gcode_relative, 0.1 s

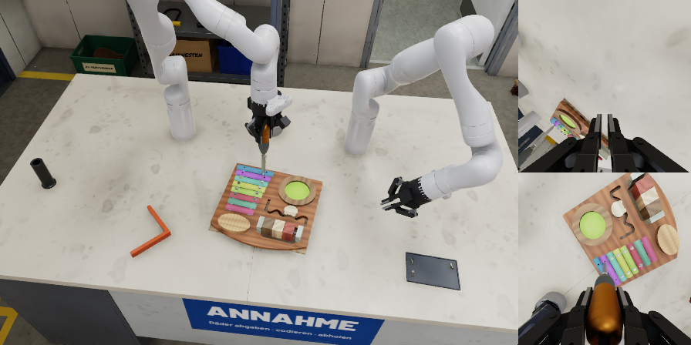R 273 2 228, 1 2 -100, 77 -64 0, 34. L 393 400 90, -17 -55 -82, 79 42 -44, 8. Camera 1191 88 1103, -65 -7 -75, -11 99 0

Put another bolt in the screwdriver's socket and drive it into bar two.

T1 G91 G1 X0.0 Y0.0 Z0.0 A0.0 B0.0 C0.0 S0.0
T2 G91 G1 X9.4 Y11.2 Z-1.0 A2.4 B0.8 C3.1 S9.0
